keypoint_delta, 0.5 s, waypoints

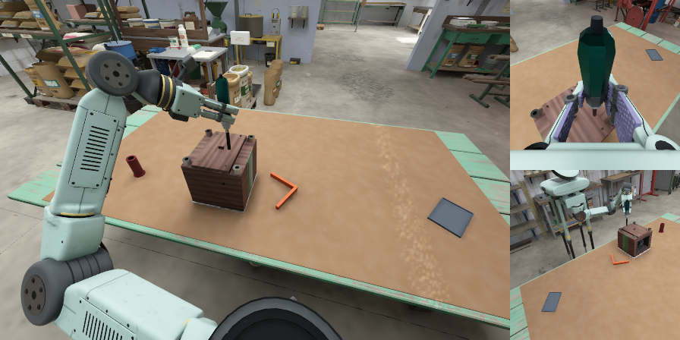R -76 234 476, 70 51 50, 58 -1 -81, 29. Base. Head 14 43. Camera 591, 0 68 73, 100 0 0

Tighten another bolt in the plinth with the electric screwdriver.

R527500596516498479483499525 B500500500 E499500
